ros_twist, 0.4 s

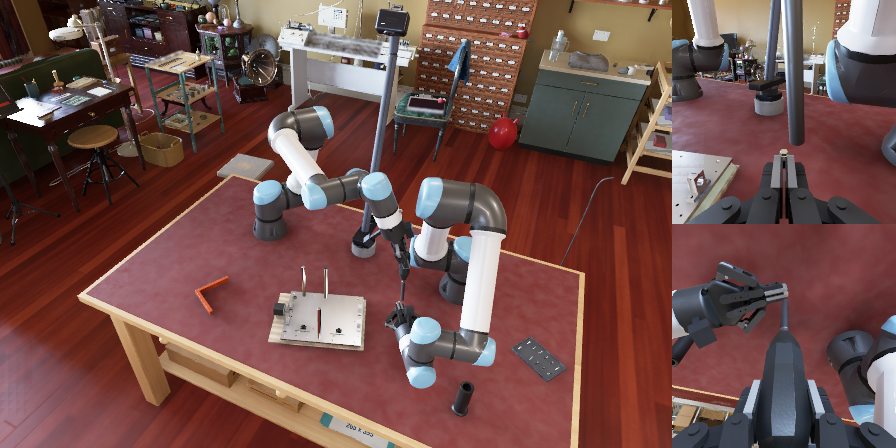R 342 257 331, -12 37 -92, -94 -34 -1, 32. L 359 271 125, -85 -50 -12, -51 86 0, 2. Camera 1371 488 1252, -72 -33 -61, -42 91 2

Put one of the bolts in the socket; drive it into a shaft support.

right_twist: {linear: {x: 0.044, y: -0.045, z: 0.000}, angular: {x: 0.00, y: 0.00, z: 0.00}}
right_gripper: {position: 0.022}
left_twist: {linear: {x: 0.040, y: -0.040, z: 0.000}, angular: {x: 0.00, y: 0.00, z: 0.29}}
left_gripper: {position: 0.000}
